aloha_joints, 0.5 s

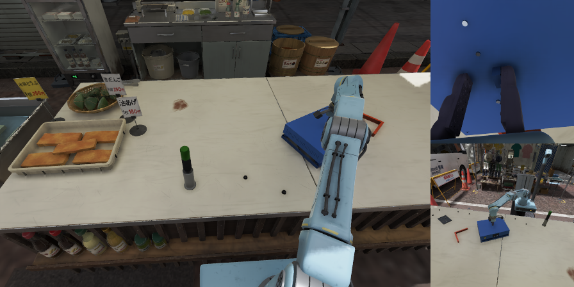R joints 29 73 -7 28 -21 95 3, 686 -364 100, 0 -1 -100, 90 44 0, 34. Torso joints 478. Base. Camera 20 180 707, 69 -4 -72, -6 -100 0
[0.500, 1.268, -0.124, 0.492, -0.369, 1.651, 0.057, 0.47, 0.478, 0.000, 0.000, 0.000]

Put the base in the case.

[0.496, 1.261, -0.130, 0.473, -0.380, 1.687, 0.046, 0.47, 0.478, 0.000, 0.000, 0.000]
